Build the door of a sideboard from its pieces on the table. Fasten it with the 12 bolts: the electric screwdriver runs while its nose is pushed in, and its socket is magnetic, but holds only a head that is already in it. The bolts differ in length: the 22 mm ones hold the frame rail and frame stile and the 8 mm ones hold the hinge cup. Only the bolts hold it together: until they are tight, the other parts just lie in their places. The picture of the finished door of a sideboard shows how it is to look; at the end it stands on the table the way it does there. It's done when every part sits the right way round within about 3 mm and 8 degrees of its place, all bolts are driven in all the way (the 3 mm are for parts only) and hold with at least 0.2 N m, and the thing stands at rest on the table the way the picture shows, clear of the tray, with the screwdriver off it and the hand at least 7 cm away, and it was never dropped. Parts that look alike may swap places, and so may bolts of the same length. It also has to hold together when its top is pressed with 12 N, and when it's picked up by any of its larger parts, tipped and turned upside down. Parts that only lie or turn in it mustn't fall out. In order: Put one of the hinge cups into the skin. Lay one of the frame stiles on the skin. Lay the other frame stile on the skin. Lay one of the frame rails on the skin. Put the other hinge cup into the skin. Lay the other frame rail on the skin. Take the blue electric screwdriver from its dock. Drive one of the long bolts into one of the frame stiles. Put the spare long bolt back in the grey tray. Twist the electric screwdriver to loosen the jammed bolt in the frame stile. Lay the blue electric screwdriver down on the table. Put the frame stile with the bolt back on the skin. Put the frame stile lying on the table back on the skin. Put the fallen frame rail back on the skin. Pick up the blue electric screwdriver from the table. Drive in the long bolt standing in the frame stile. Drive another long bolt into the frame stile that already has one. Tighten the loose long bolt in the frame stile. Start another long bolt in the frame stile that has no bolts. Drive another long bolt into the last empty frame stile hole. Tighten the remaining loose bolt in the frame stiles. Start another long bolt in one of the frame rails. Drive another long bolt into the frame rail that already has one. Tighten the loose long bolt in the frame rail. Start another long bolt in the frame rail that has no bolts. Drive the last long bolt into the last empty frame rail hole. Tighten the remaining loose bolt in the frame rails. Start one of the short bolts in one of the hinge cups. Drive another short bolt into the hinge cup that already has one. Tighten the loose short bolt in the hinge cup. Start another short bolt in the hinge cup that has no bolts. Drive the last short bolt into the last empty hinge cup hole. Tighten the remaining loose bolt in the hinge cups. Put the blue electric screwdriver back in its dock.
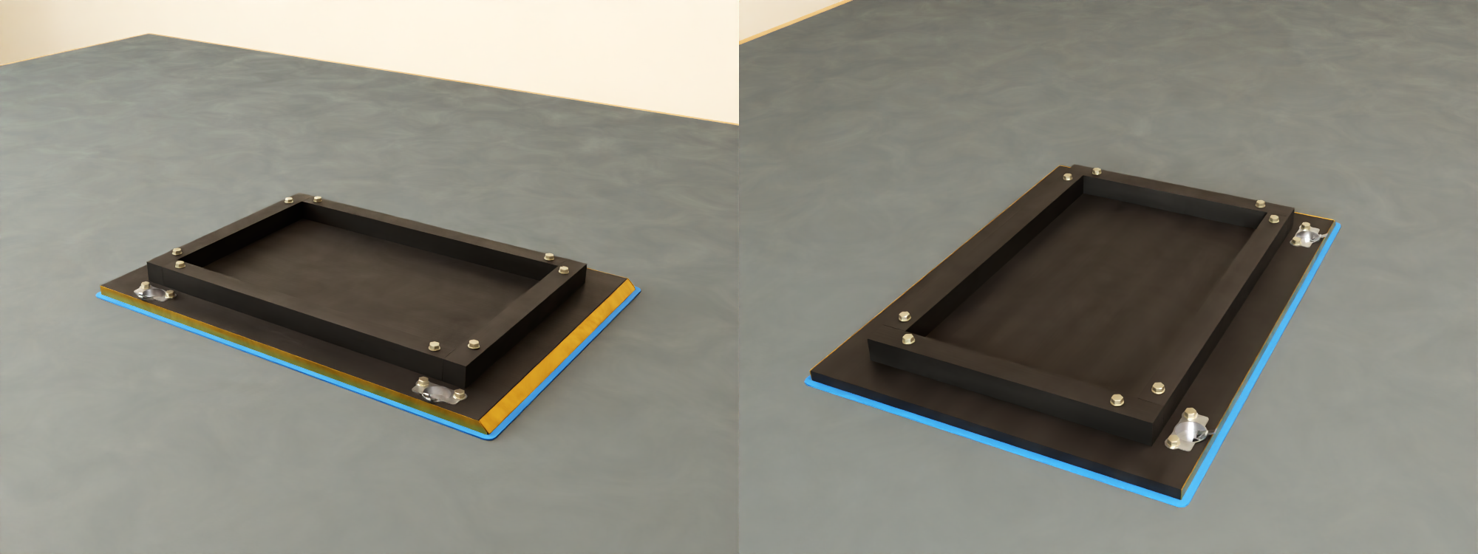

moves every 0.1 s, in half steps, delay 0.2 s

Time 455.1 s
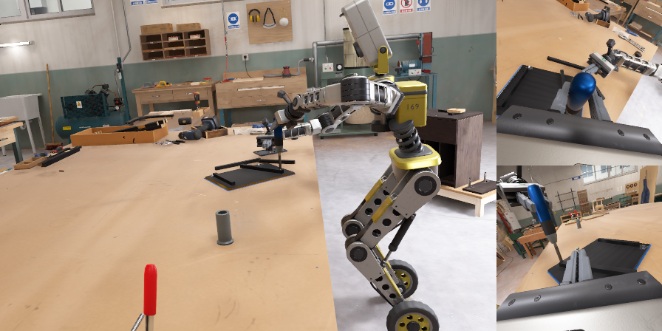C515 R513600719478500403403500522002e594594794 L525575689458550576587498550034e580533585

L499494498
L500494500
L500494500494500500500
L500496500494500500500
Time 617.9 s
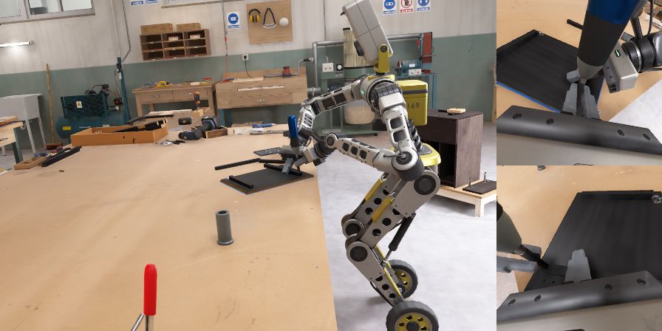C515 R529621678454558433417499556000e573572782 L542611674440551561571500570010e620595585

hold
hold
hold
L486502496501498502515
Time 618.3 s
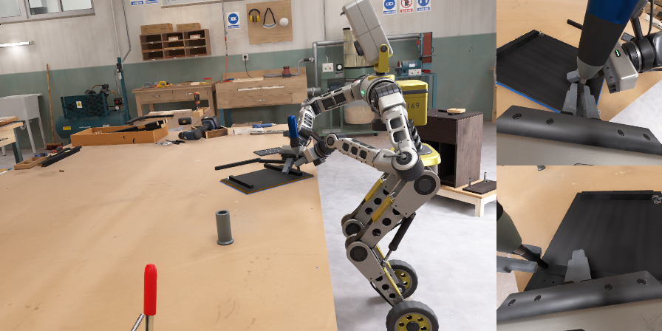C515 R529621678454558433417499556000e573572782 L542611674439551561571500571010e621595585

L486502496501496502514
hold
hold
L498504501500512500500
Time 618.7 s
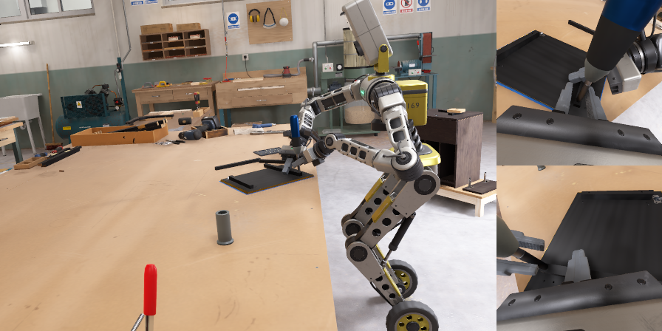C515 R529621678454558433417499556000e573572782 L541611673439551561571500571026e620595585

L501506504500534500500
L502506506500548500500
L500504500500546500500
L499504496500542500500e450428479
